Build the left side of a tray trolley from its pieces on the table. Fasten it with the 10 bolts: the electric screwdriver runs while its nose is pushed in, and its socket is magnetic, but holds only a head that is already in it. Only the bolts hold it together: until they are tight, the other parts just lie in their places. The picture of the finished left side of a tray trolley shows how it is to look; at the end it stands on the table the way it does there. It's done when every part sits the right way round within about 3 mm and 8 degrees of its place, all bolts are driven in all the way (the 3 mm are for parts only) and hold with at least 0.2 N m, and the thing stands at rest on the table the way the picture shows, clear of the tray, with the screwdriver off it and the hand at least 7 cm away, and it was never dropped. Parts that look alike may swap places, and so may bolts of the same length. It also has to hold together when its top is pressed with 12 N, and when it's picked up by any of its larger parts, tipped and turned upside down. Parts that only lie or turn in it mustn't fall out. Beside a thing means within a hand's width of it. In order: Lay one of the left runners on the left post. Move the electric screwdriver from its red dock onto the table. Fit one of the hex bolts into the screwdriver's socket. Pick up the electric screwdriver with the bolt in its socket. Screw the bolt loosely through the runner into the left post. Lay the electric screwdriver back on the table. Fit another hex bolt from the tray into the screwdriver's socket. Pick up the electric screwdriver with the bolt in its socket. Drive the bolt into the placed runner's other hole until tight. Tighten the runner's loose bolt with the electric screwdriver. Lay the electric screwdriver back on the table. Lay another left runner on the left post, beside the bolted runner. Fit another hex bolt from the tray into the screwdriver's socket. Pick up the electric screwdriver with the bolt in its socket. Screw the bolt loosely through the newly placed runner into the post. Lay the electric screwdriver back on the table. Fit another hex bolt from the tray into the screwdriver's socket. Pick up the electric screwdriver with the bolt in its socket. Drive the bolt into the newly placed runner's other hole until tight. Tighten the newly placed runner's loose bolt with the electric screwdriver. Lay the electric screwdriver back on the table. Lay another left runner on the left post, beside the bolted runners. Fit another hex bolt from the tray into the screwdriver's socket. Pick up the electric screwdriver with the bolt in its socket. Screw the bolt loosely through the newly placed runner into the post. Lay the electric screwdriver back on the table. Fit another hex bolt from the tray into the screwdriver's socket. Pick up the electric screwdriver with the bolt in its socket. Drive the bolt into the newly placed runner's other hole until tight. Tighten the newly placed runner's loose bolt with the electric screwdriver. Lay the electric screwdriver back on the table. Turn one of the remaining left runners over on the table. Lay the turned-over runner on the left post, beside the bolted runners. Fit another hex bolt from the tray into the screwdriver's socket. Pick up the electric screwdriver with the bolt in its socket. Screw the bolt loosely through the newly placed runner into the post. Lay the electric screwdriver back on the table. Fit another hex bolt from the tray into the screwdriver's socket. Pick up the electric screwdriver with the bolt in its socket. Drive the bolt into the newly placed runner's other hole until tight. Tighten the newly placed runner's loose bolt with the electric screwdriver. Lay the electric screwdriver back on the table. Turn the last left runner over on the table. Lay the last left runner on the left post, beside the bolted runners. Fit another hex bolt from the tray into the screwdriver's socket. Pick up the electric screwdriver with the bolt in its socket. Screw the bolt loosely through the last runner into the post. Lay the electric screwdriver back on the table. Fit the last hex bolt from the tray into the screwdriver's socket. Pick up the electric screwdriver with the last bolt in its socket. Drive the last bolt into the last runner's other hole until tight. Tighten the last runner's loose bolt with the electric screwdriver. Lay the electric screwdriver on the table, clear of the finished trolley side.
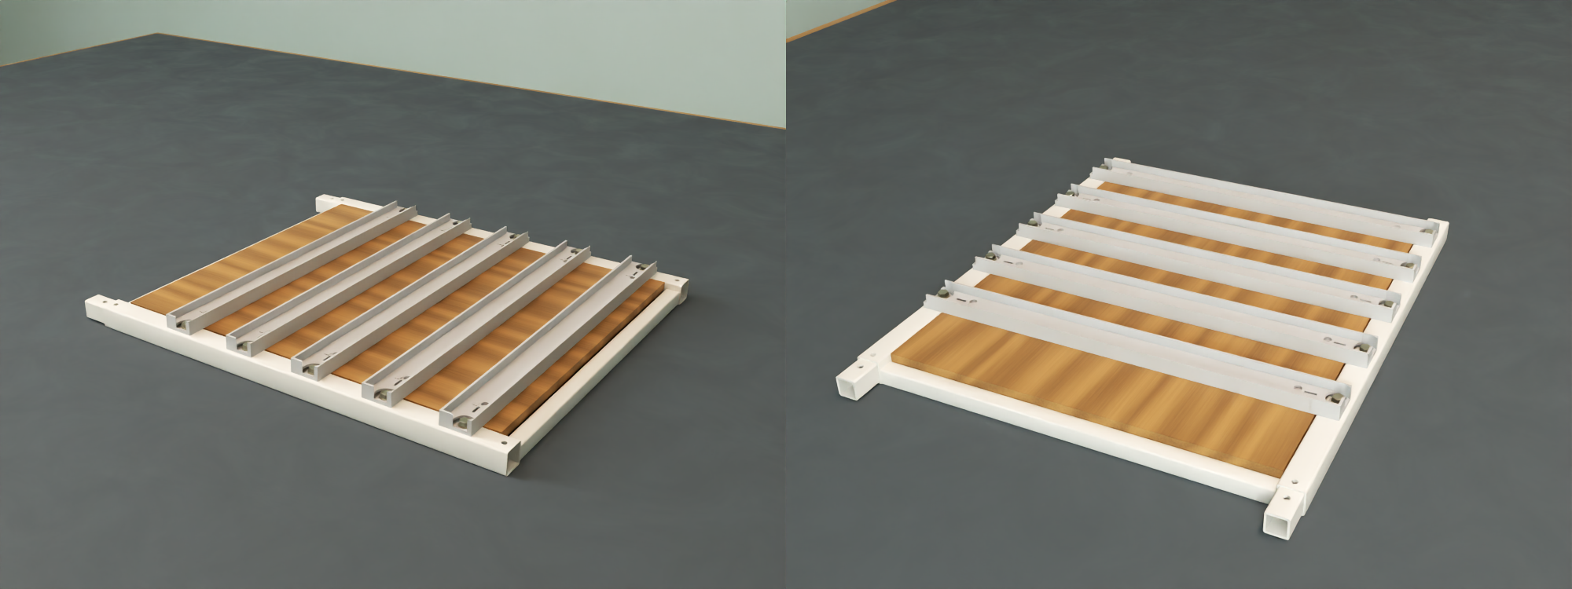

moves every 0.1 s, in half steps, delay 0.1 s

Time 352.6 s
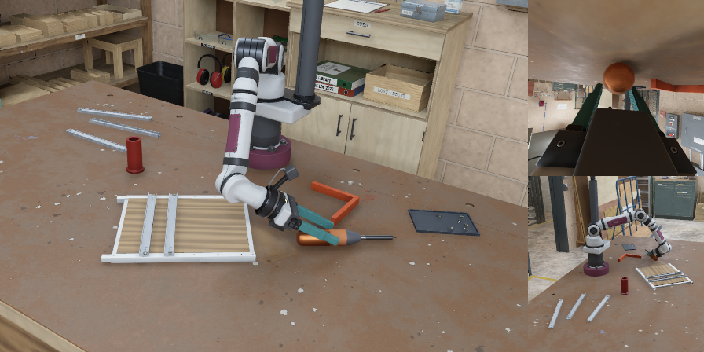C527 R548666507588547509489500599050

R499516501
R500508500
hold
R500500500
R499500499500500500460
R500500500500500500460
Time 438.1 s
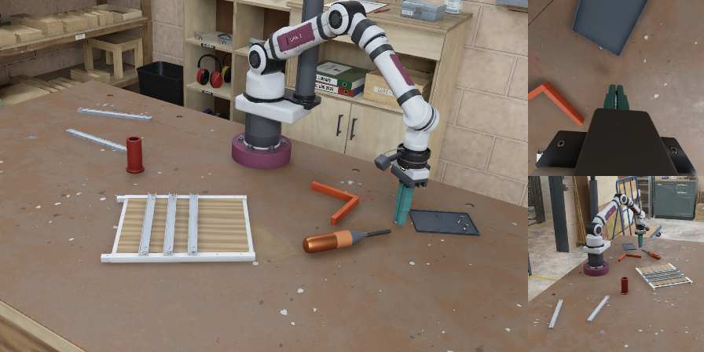C527 R586663521500600500538500407002

R498516496501500499500
R497516497
R499514499
R499510499
R497506497
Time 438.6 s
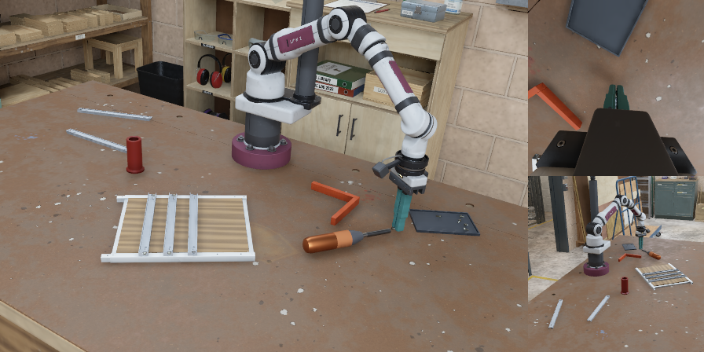C527 R585667520500600501538500407002

R494504497
R493502499
R496502499
R496502499
R496504499
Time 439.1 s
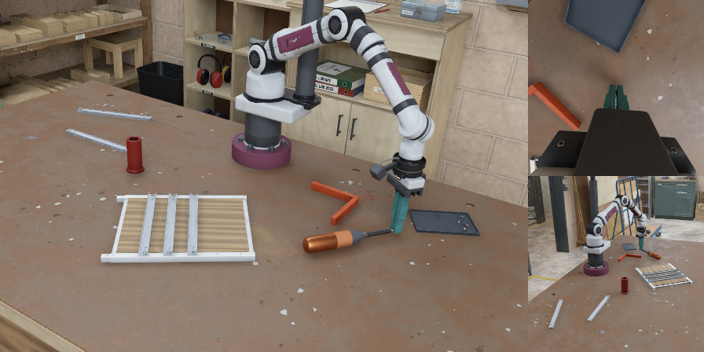C527 R584667520501600501538500407002

hold
R496502499501500499500
R496500499507500487500
R496498499510500474500
R496494499512500470500
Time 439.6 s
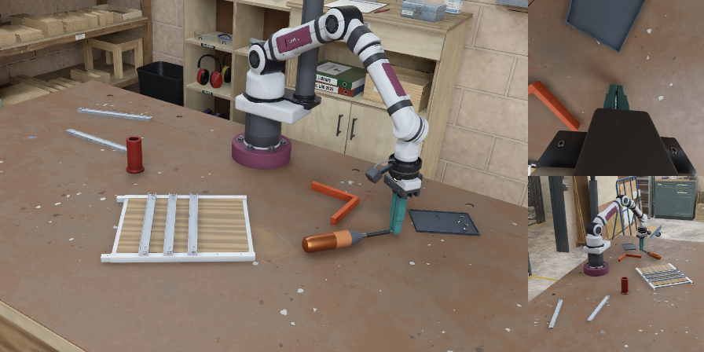C527 R584667519511599505538500407002

R496494499510500474500
hold
R499498499501500496500
hold
hold
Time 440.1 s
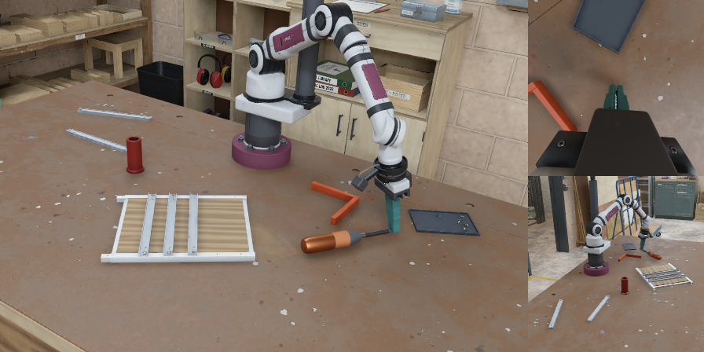C527 R583666519523597509538500407002

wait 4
R500500497
R501500493500502500500
R503500491500504500500
R503500491
R501500493500504500500
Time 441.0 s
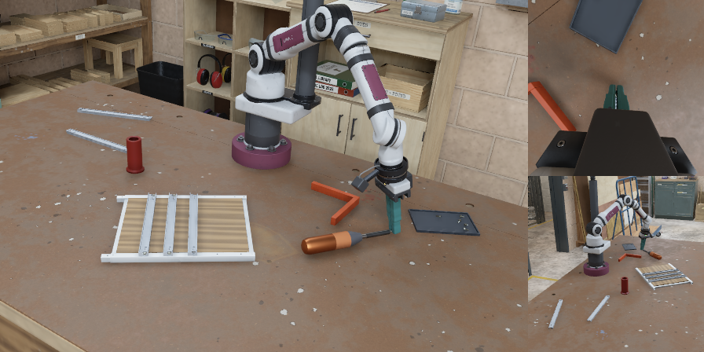C527 R584666518523597509536500407002

R501500493
R503500491499504501500
R503500491
R503500491500502500500
R501498490500502500500
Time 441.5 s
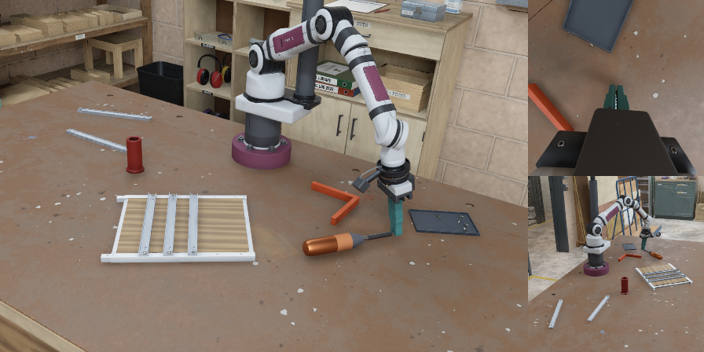C527 R584666516523597508534500406002

R500500492500504500500
R501500493
R503500491500504500500
R503500491
R501500493500502500500
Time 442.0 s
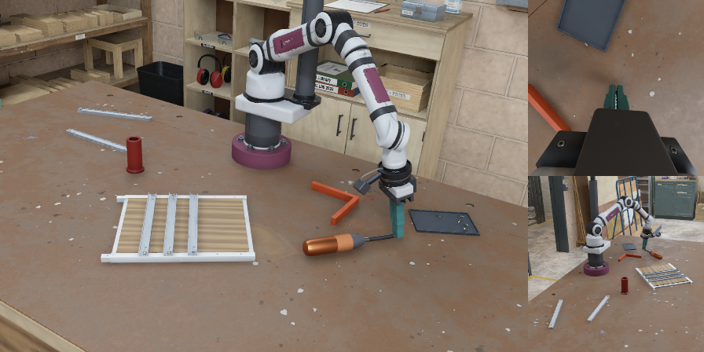C527 R585666514523597508531501405002

R501500490499504499500
R501500490
R501500493499502501500
R501500496
hold
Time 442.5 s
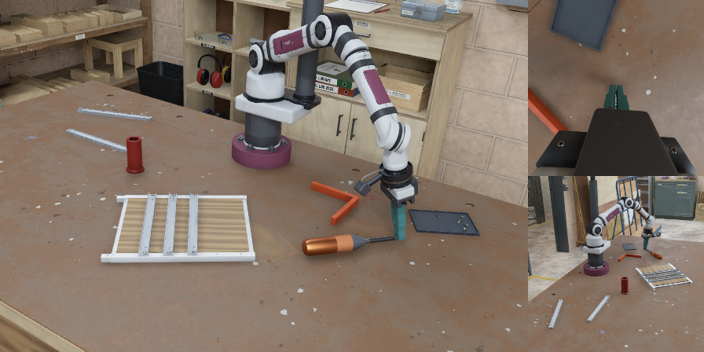C527 R585666512523597507528500404001

hold
hold
hold
hold
hold
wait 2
